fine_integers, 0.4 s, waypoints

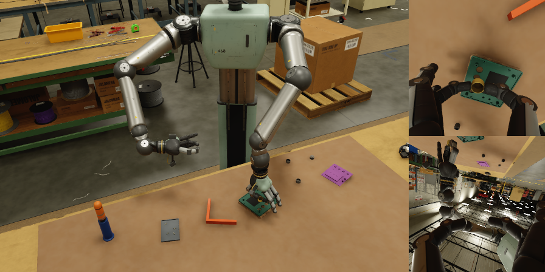R 485 -125 273, -22 97 -10, -93 -24 -29, 36, tips 0 -28 129, 23 102 129, 0 26 131, -23 100 131. L 584 153 71, 3 6 -100, -46 -88 -7, 18, tips 0 20 129, 23 -78 145, 0 -16 131, -23 -78 145. Base. Camera 1637 117 1190, -79 -15 -59, -15 99 -5
48533,-12529,27278,-15542,9012,11077,3612,0,-2771,12903,2303,10244,12906,0,2611,13089,-2303,10047,13112,58440,15315,7067,-29831,7317,-278,1795,0,2014,12856,2303,-7796,14490,0,-1551,13052,-2303,-7795,14491,0,0,0

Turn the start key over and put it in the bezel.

48528,-12382,27270,-15583,9028,11064,3700,0,-2781,12963,2303,10142,13005,0,2631,13079,-2303,10357,12804,58512,15328,4136,-29805,7282,-272,423,0,1676,12745,2303,-7772,14500,0,-987,12814,-2303,-7772,14501,0,-22,-3
